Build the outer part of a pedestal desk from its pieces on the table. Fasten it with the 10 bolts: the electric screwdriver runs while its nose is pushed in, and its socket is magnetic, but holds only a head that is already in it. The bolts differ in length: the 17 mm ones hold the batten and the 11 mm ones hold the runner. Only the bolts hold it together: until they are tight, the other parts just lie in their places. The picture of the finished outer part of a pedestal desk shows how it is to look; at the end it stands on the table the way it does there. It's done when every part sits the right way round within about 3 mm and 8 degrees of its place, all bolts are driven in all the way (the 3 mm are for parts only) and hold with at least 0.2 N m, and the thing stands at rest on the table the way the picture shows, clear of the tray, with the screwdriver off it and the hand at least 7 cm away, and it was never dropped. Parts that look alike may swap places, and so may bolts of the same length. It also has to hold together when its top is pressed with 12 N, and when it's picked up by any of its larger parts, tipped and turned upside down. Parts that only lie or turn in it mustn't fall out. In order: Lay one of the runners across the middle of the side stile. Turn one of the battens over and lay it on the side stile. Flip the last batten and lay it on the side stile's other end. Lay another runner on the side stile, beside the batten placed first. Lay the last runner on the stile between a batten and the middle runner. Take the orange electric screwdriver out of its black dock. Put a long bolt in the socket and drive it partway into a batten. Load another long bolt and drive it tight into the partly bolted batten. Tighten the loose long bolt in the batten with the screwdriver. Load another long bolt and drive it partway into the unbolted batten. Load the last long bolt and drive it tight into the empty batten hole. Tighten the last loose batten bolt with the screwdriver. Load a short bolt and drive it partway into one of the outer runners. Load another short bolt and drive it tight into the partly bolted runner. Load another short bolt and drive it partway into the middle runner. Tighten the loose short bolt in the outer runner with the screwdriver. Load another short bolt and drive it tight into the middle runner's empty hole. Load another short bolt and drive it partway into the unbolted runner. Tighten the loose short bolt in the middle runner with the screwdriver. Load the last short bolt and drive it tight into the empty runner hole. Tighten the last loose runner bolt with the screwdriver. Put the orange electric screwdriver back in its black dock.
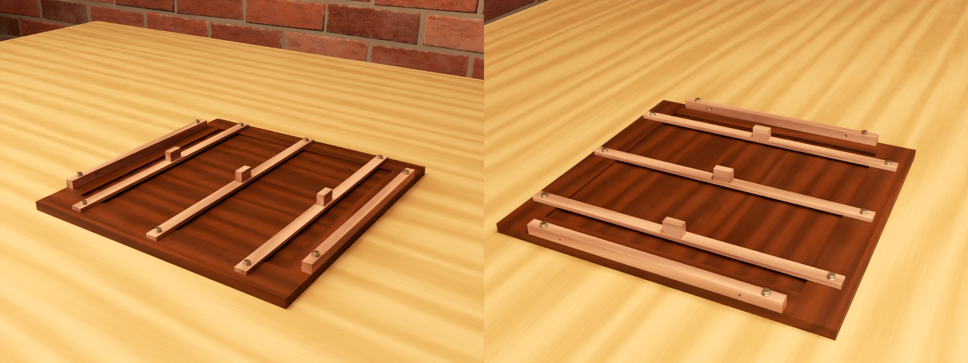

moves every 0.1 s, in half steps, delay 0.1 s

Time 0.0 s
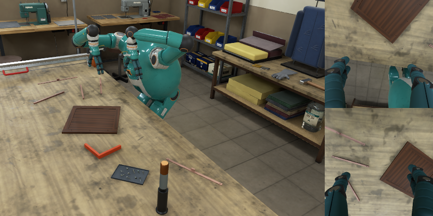C528 R406667691500600500562500422126t500425646i512574647m488574647e369640748 L467659658500600500438500579126t500575645i512426647m488426647e540609648

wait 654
R500498500 L500498500
R500488500 L500488500
R500470500e505470503 L500472502e503472503
R502454501499500502500e508450508 L502456501499500502500e506448509
R502444501e511440510 L502446501e510426516
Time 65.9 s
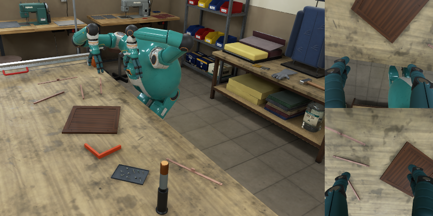C528 R406663691500600500562500421126t500425646i512574647m488574647e370638748 L467656658500600500438500578126t500575645i512426647m488426647e540607648

R502444501e513442511 L502444501e508414523
R500442500e517442512 L500442500e506406525
R500450500e519450512 L500450500e505410521
R500468500e517466512 L500466500e501424514
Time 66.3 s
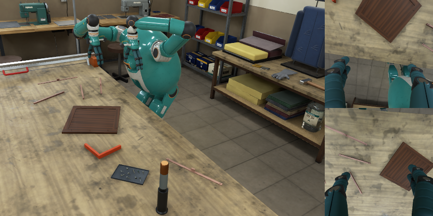C528 R407650692499600499562500421126t500425646i512574647m488574647e372624750 L467643658499600500438500578126t500575645i512426647m488426647e542590655

R498488499500500498500e513486509 L497486497500500500500e497446505
R497504497501500498500 L497502497501500498500
R498508499
R498506500
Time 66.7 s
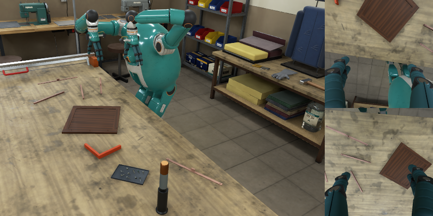C528 R406647691500600500562500422126t500425646i512574647m488574647e375621751 L467640658501600501438500579126t500575645i512426647m488426647e541578657

hold
hold
L500498500
hold
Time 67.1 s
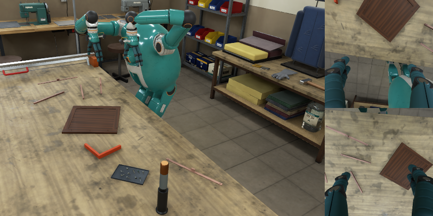C528 R406647691500600500562500422126t500425646i512574647m488574647e375620751 L467639658500600500438500578126t500575645i512426647m488426647e541578657

B499500500
B497499500
B496499500
hold
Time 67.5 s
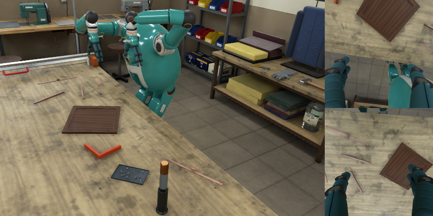C528 R406647692500600500562500422126t500425646i512574647m488574647e375620752 L467639658500600500438500578126t500575645i512426647m488426647e542578657

hold
hold
hold
hold
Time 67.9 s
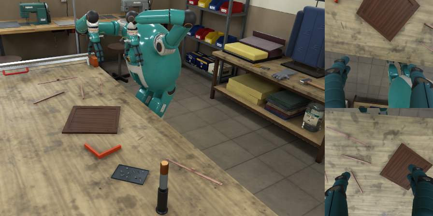C528 R407647692500600500562500422126t500425646i512574647m488574647e375620752 L468639659500600500438500578126t500575645i512426647m488426647e542578658

hold
hold
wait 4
R500500500
R499502502t500501500i500499500m500499500
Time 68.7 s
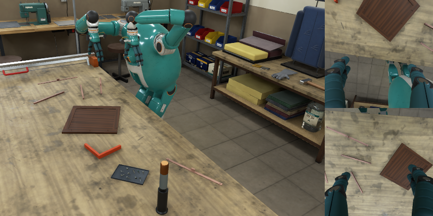C528 R407647692500600500562500422126t500425646i512574647m488574647e375620752 L468639659500600500438500578126t500575645i512426647m488426647e542578658

R491506513t500505502i500496501m500496501e488494517
R479514524t500511504i500491503m500491503e474484537
R463526542500502500500t500523506i500482505m500482505e460478562
R449538558t500524504i500482504m500482504e453476584
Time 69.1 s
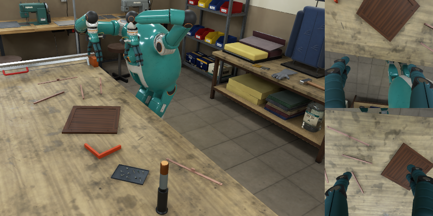C528 R404649696500600500562500421118t500432648i512568648m488568648e370617760 L468639659500600500438500578126t500575645i512426647m488426647e542579658

R441542570500502500500t500529502i500478503m500478503e455472600
R439542579t500520499e461474607
R440546581501502498500t500515497i500487499m500487499
R439544577t500508496i500491498m500491498e472516596
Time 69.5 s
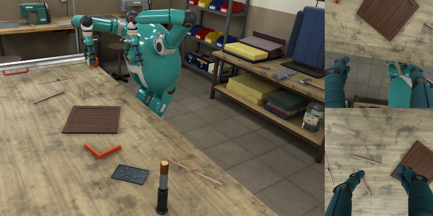C528 R392657710499600500561500421069t500461652i512547652m488547652e363613777 L468639659500600500438500578126t500575645i512426647m488426647e542578658

R438544573500502500500t500509495i500489496m500489496
R439546571500504500500t500510495i500489496m500489496
R438548573t500502497i500497497m500497497
R438548573t500498499i500497498m500497498
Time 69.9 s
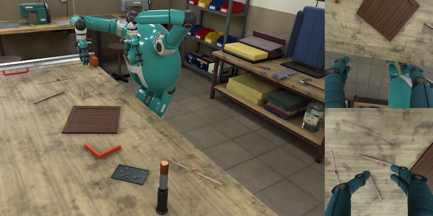C528 R379667726500600500559500419043t500473646i512533649m488533649e358617798 L468639659500600500438500578126t500575645i512426647m488426647e542579658

R440550575500502500500t500485501i500508499m500508499
R442550574t500493500i500501499m500501499e511506584
R441546577500502502500t500491500i500506500m500506500
R441542579500502502500t500501500i500498500m500498500
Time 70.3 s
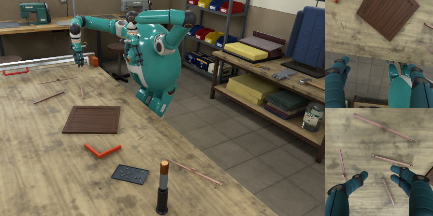C528 R364680745500600500558500419053t500465645i512535647m488535647e360621822 L468639659500600500438500578126t500575645i512426647m488426647e542579658

R443542578500502500500
R443542576500504500500t500505500i500495500m500495500
R439546579t500505500i500495500m500495500
R438550581t500505499i500496499m500496499
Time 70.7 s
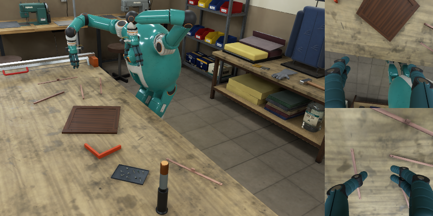C528 R351689762500600500556500417049t500467646i512533647m488533647e365621837 L468639659500600500438500578126t500575645i512426647m488426647e542579658

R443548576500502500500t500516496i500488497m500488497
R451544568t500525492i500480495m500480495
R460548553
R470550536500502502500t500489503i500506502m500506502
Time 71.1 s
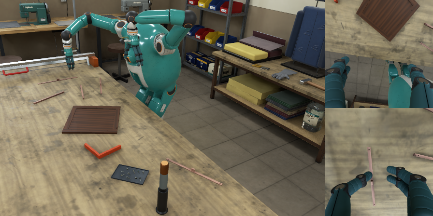C528 R340699776501600500555499417023t500481642i512522644m488522644e368621843 L468639659500600500438500578126t500575645i512426647m488426647e542579658

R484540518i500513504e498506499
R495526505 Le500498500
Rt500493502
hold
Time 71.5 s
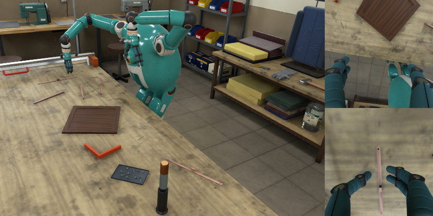C528 R336707781500600500555500416037t500472645i512527647m488526646e368621843 L468639659500600500438500578126t500575645i512426647m488426647e542578658

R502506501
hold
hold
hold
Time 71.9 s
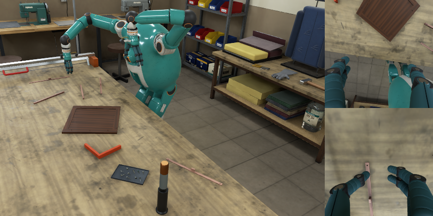C528 R336708782500600500555500416040t500471646i512528647m488527646e368622843 L468639659500600500438500578126t500575645i512426647m488426647e542578658

R500500500
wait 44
Rt500503500i500497500m500498500
R488506501500500498500t500504499i500497499
R474514504498502499500t500512497i500491498m500492499
R456526507495502497500t500518494i500486496m500487496
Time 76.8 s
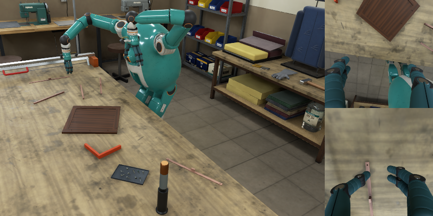C528 R334709782501600500555499416035t500474645i512525646m488526646e368623843 L468639659500600500438500578126t500575645i512426647m488426647e542578658

R440536509495502497500t500520493i500484496m500484496
R444538508495502497500t500514495i500487497m500487497
R462534505498502499500t500511496i500489497m500488497
R480524503t500509498i500490498m500490498
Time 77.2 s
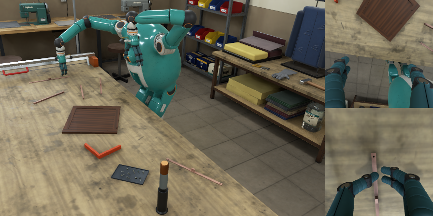C528 R323716783503600496553495415000t500494638i512509642m488510642e365629838 L468639659500600500438500578126t500575645i512426647m488426647e542578658

R492514502
R498506500t500487507i500509505m500509505
R500502500t500486507
hold
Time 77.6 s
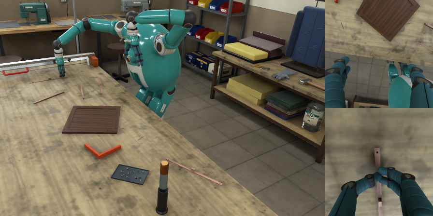C528 R321719783503600496553495415000t500496640i512506643m488506643e365630837 L468639659500600500438500578126t500575645i512426647m488426647e542578658

hold
hold
hold
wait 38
R500504500
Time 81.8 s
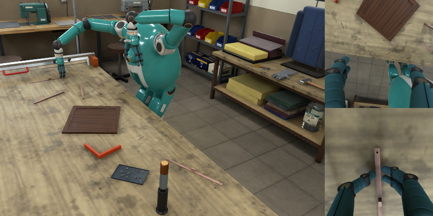C528 R321719783503600496553495415013t500484645i512514646m488514646e365630838 L468639659500600500438500578126t500575645i512426647m488426647e542578658

R500506500
R500506500
R500506498
R500508500
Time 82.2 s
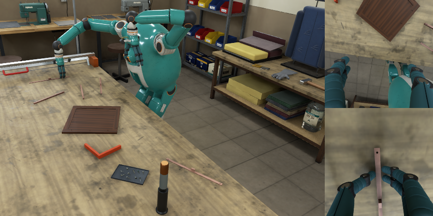C528 R321720783503600496553495415013t500484645i512514646m488514646e364631837 L468639659500600500438500578126t500575645i512426647m488426647e542578658

R500500500
hold
hold
hold
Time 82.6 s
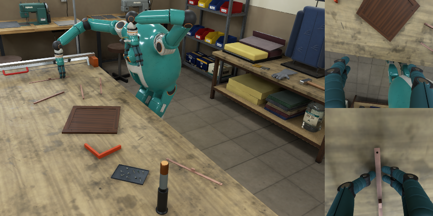C528 R321720783503600496553495415013t500484645i512514646m488514646e364631837 L468639659500600500438500578126t500575645i512426647m488426647e542578658

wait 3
Rt500501500i500499500m500499500
R500504500t500503499i500498499m500498499
R500508500498502499500t500510496i500492497m500492497
R502508500t500515493i500488495m500488495
Rt500519491i500485494m500485494
Rt500511495i500491497m500491497
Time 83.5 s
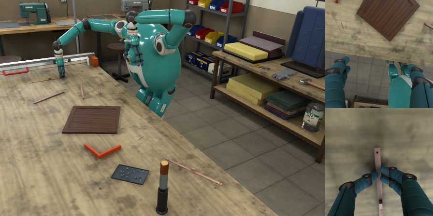C528 R321720783503600495552494415000t500493642i512507644m488507643e365631837 L468639659500600500438500578126t500575645i512426647m488426647e542578658

Rt500511495i500492497m500492497
Rt500512494i500491496m500491496
Rt500513493
Ri500490495m500490495
Rt500514492
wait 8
R500502500
R498498500
R498482500
R500464500
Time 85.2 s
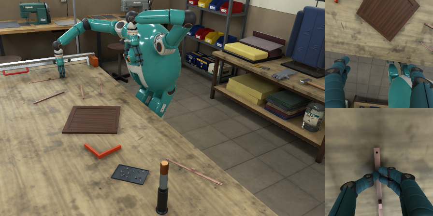C528 R321719783503600495552494415000t500493642i512507644m488507644e365631838 L468639659500600500438500578126t500575645i512426647m488426647e542578658

R500450500
R500444500
R500450500
R500464500
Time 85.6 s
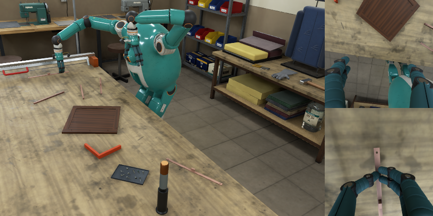C528 R321709783503600495552494415000t500493642i512507644m488507644e366627839 L468639659500600500438500578126t500575645i512426647m488426647e542578658

R500480500
hold
hold
hold
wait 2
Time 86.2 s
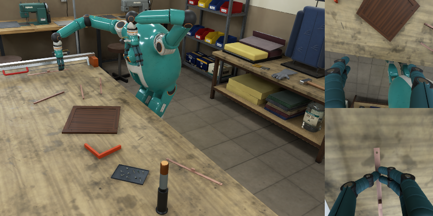C528 R321705783503600495552494415000t500493642i512507644m488507644e366625840 L468639659500600500438500578126t500575645i512426647m488426647e542578658

B500502504
B500508517
B501516534
B501523549
B500527557
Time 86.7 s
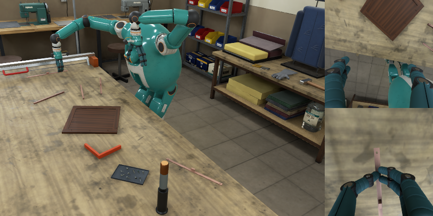C528 R322705773504600495556494418000t500493642i512507644m488507644e364625831 L475639656501600500434500575126t500575645i512426647m488426647e550578658

B500527557
B500523549
B500516534
B500507515
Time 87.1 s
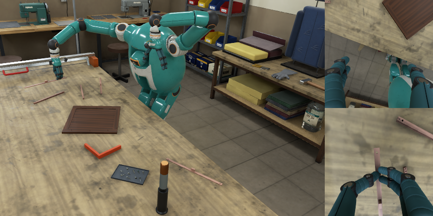C528 R333705733504600496570494429000t500493642i512507644m488507644e363625797 L504639645500600501422500562126t500575645i512426647m488426647e578579662

hold
hold
hold
hold
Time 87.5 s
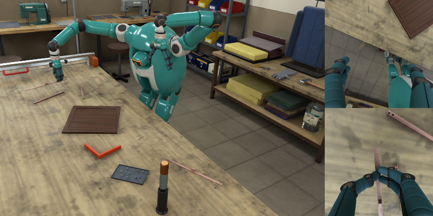C528 R333705731504600496571494430000t500493642i512507644m488507644e363625796 L505639645500600500421500561126t500575645i512426647m488426647e578578662

hold
hold
hold
hold
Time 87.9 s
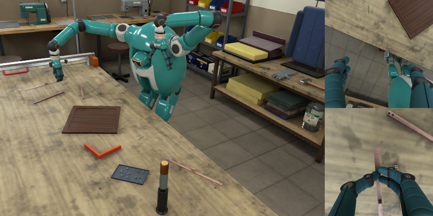C528 R333705730504600496571494430000t500493642i512507644m488507644e363625796 L505639645500600500421500561126t500575645i512426647m488426647e578578662

hold
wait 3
R508498492500498500500
R520496481500494500500
R540496461500488500500
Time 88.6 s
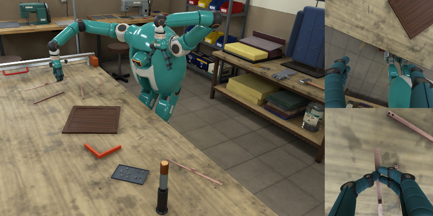C528 R334705730504600496571494430000t500493642i512507644m488507644e363625796 L505639645500600500421500561126t500575645i512426647m488426647e578578662

R558498442500482500500
R571496429500478500500
R574492424500476500500
R577490421500476500500e493512440
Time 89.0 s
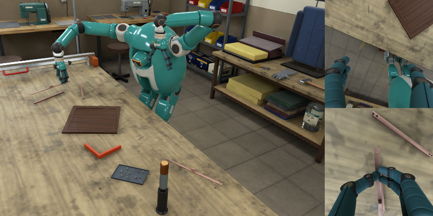C528 R345704718505600497580494440000t500493642i512507644m488507644e362627790 L505639645500600500421500561126t500575645i512426647m488426647e578578662

R579494420500476500500
R579498420500476500500
R581498418500476500500
R581496420500476500500
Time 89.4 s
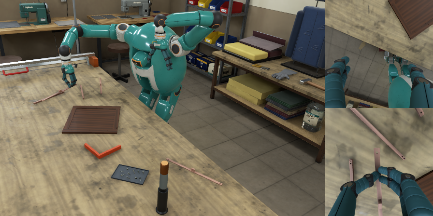C528 R365703699505600498590495458000t500493642i512507644m488507644e361632771 L505639645500600500421500561126t500575645i512426647m488426647e578579662

R580496422500476500500e512510417
R578496425500476500500
R578496425498476500500
R580496422498476500500
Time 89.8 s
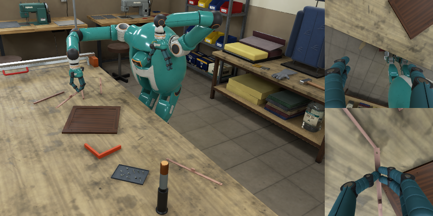C528 R383702681505600499597495475000t500493642i512507644m488507644e365635752 L505639645500600500421500561126t500575645i512426647m488426647e578579662

R580496424500476500500
R578498423500476500500e544504413
R576500423498476500500
R569504429498478500500
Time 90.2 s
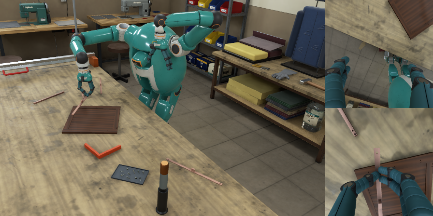C528 R400701664505600500600495493000t500493642i512507644m488507644e375637733 L505639645500600500421500561126t500575645i512426647m488426647e578579662

R558512442500480500500
R539522459500486500500
R523534478
R510536491
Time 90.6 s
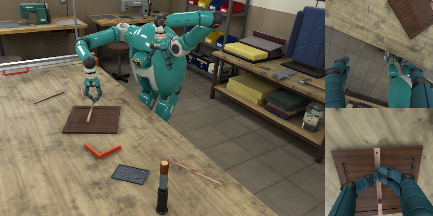C528 R411704654505600501600495505000t500493642i512507644m488507644e382639724 L505639645500600500421500561126t500575645i512426647m488426647e578579662

R502526500
R498516500498500500500
hold
hold
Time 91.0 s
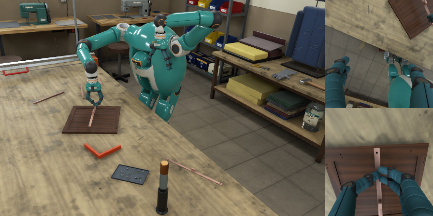C528 R412710653505600500600495506000t500493642i512507644m488507644e384642723 L505639645500600500421500561126t500575645i512426647m488426647e578579662

hold
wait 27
R500502500
R498508500
R498514499
